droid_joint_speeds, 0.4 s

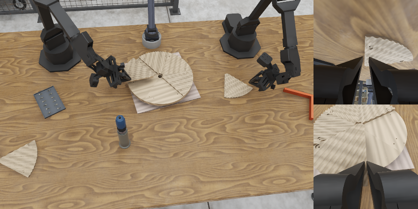R joints 38 7 120 53 45 83, 305 -135 843, -9 64 -77, 99 15 0, 3. L joints -7 18 112 22 84 27, 340 428 805, -46 -43 -77, 69 -73 0, 10. Camera 1031 -111 1744, -54 8 -84, 11 99 2

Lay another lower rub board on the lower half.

[0.27, -0.06, 0.20, 0.18, -0.34, 0.08, 1.00, 0.00, 0.00, 0.00, 0.00, 0.00, 0.00, 0.84]
